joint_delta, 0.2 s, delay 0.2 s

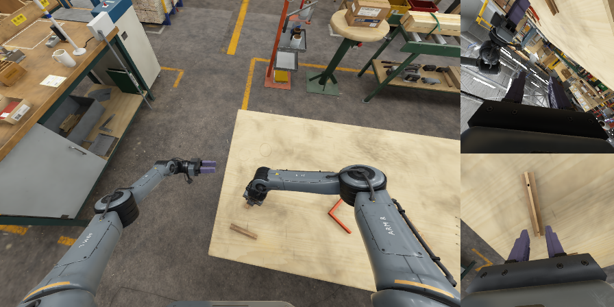R joints 65 24 -114 92 -56 -24 5, 361 -113 76, 0 0 -100, -49 -87 0, 34. L joints 45 22 -85 34 -22 77 58, 513 90 169, 0 -100 0, 84 0 -55, 46. Torso joints 576. Base. Head 0 64. Camera 222 0 928, 44 0 -90, 0 -100 0

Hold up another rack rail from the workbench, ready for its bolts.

R482481480456536506477500 L500502501504499498500500 B500500500 E501500
